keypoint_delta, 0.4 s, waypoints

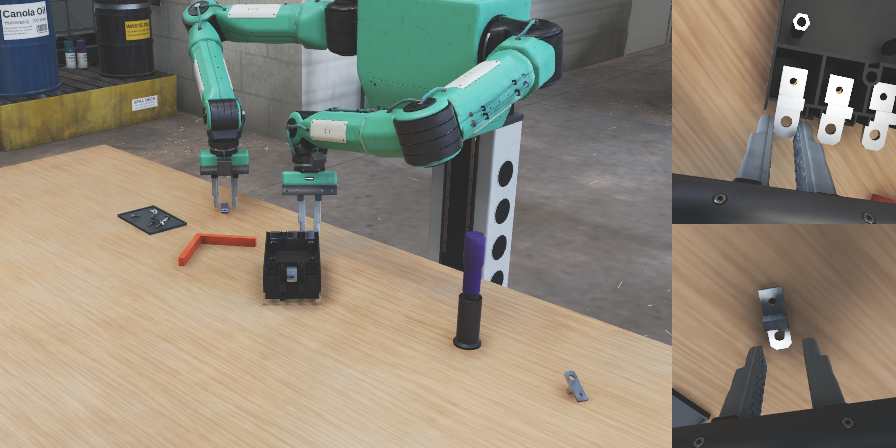R -252 690 1885, 0 100 0, 99 0 14, 30. L -47 655 1623, 1 95 -31, -100 0 -4, 17. Camera 1479, 0 37 93, 100 -1 0

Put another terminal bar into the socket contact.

R498514501 L499500498486500500516500501
